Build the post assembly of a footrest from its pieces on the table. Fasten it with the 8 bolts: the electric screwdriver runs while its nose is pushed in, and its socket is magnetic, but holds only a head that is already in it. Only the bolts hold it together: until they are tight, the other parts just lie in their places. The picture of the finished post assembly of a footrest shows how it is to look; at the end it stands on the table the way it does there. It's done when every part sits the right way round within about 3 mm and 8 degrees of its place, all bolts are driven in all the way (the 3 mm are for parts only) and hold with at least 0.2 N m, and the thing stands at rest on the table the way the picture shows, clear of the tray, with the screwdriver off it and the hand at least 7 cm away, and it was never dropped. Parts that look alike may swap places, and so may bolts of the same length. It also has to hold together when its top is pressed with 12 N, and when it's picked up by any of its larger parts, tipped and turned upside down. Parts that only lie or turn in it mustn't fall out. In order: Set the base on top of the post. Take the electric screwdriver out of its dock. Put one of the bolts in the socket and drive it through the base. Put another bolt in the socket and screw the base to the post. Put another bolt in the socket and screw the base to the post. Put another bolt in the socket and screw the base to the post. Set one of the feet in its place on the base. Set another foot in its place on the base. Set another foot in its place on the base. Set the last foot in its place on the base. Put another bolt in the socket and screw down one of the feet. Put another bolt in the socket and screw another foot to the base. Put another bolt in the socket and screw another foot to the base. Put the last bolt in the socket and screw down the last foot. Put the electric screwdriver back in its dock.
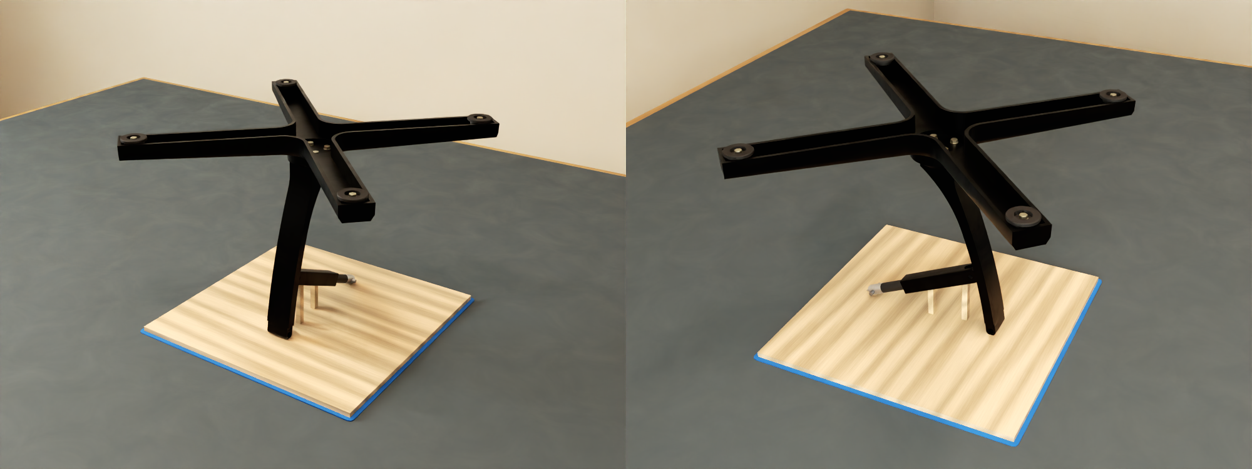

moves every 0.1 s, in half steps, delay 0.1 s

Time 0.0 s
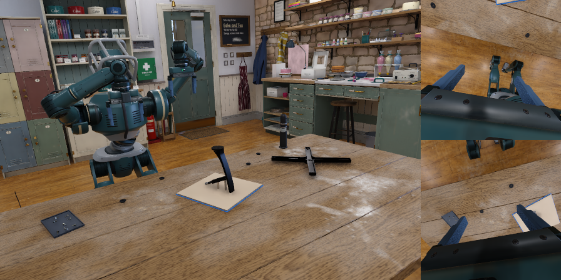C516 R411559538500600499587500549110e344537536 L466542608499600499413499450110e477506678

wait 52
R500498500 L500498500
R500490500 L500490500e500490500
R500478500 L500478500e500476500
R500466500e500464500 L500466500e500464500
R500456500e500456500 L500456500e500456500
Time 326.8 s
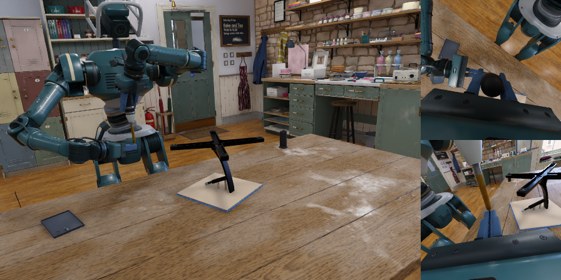C516 R424576509557522579581500442002e329554503 L422541509462590524552499585034e487503556

L497500493498444499500
L497500493498446499500
L497500493500446500500
L500500493499446502500
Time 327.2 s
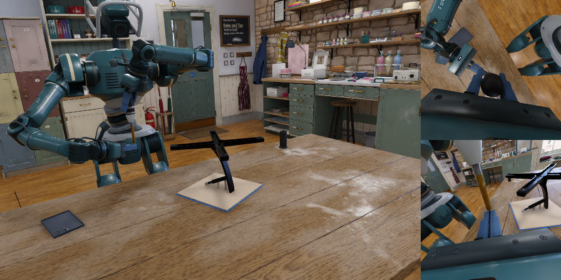C516 R424576509557522579581500442002e329554503 L422541507457590507515499599034e494502561

L500498493499446502500
L502498494500444500500
L502498494498444499500
L502498494498446499500
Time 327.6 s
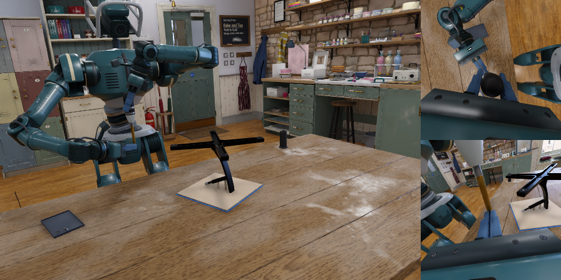C516 R424576509557522579581500442002e329554503 L422541506457590490475499597034e498499565

L502498494500448500500
L502498497500466500500
L501500498500486500500
hold
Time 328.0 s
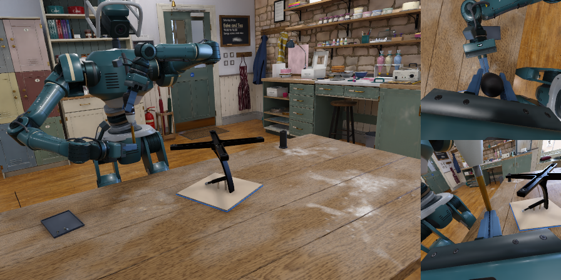C516 R424576509557522579581500442002e329554503 L423541506461590480451499587034e499496567

hold
hold
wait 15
R499500502500500500515
R499500502500500500507
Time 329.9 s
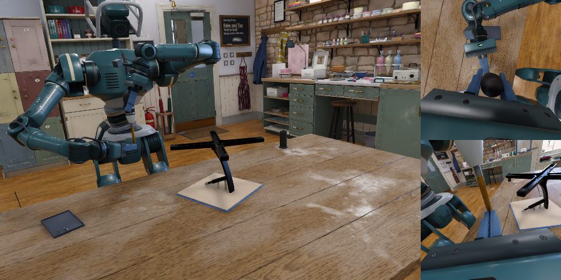C516 R424576509557522579581500442002e329554503 L423541506461590480452499587034e499496567

hold
hold
hold
R496502495 L506496499
R490502486499500502493 L512492496
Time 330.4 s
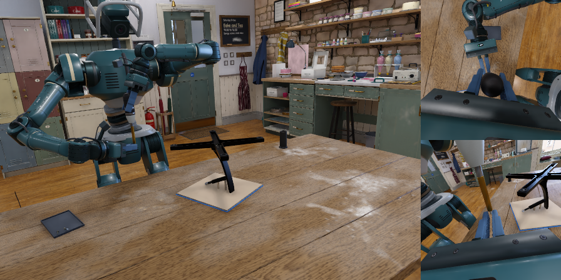C516 R424576509557522579581500442008e329554503 L423541506461590480452499587034e499496567

R479508471493500503500 L530488489500496500500
R462518457487498505500 L551488479498492499500
R447528447479494510500 L571492471500488500500
R440538439468490515500 L584496466500486500500
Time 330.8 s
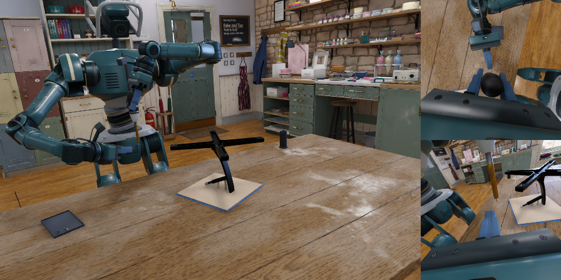C516 R418578502555528578582499443000e327550502 L431539502462590478448499586034e503496570

R438544438461488517500 L591498463500484500500
R435548439458488519500 L592496461500484500500
R434548440458488519500 L592498461500484500500
R434546437458488519500 L591498463500484500500
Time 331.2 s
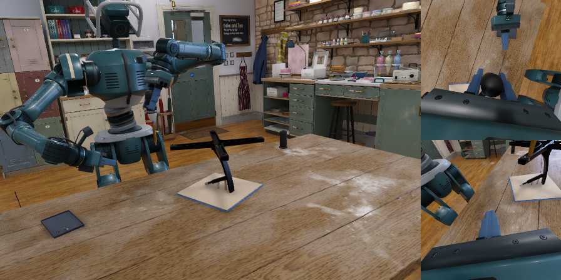C516 R404588489544555571587495450000e325544499 L450539495465590474439499579034e506498574

R434544437458488519500 L594500463500482500500
R435544436458488519500e484472491 L594500463498482499500
R436546434458488519500 L594498463498484499500
R436544431458488519500 L594496463501484498500
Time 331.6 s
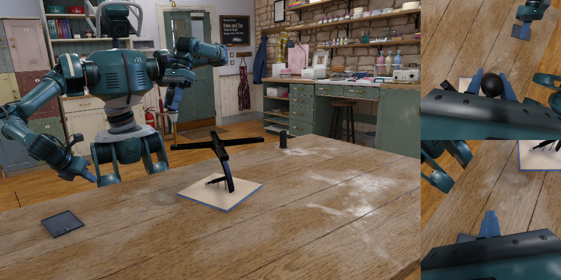C516 R391597476529580553591493460000e322539497 L469539487468590470430499571034e508499575

R433544432458488519500 L594496463500484500500
R434544430458488519500 L592500461498484499500
R438550435458488519500 L594500463498482499500
R443556441456488518500 L594500463501482498500
